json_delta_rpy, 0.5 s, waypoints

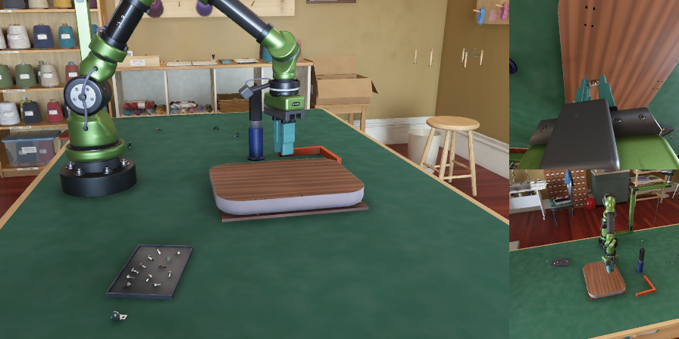R 425 -92 91, 0 0 -100, 32 -95 0, 19. Camera 200 -1078 375, 15 94 -32, 99 -16 -1

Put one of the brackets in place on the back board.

{"arm": {"position": {"x": 75.5, "y": 18.5, "z": 15.3}, "rotation": {"roll": -0.1, "pitch": 0.4, "yaw": -14.9}, "grip": 0.18}}
